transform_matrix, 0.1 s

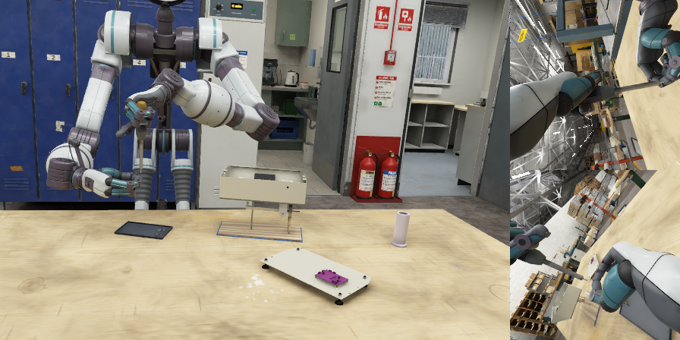R 801 -50 161, -16 99 -1, 98 16 -14, 0, tips 25 50 133, 28 64 135, 9 55 88. L 861 -23 330, 85 32 -42, -40 91 -12, 0, tips 85 -118 98, 31 -45 88, 7 -49 79. Base. Camera 2123 27 532, -95 19 -24, 18 98 6
right matrix: 0.139 0.977 -0.159 0.801 0.035 0.156 0.987 -0.050 0.990 -0.142 -0.012 0.161; gripper: 0.000; thumb: 0.025 0.050 0.133; index: 0.028 0.064 0.135; middle: 0.009 0.055 0.088
left matrix: -0.336 -0.405 0.850 0.861 -0.274 0.906 0.323 -0.023 -0.901 -0.125 -0.416 0.330; gripper: 0.000; thumb: 0.085 -0.118 0.098; index: 0.031 -0.045 0.088; middle: 0.007 -0.049 0.079
base: 0.000 0.000 0.000

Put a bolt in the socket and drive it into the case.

right matrix: 0.138 0.978 -0.159 0.801 0.035 0.156 0.987 -0.050 0.990 -0.142 -0.013 0.161; thumb: 0.025 0.051 0.133; index: 0.028 0.062 0.134
left matrix: -0.340 -0.405 0.849 0.860 -0.276 0.906 0.322 -0.022 -0.899 -0.125 -0.420 0.331; thumb: 0.083 -0.117 0.099; index: 0.031 -0.045 0.084; middle: 0.007 -0.051 0.075
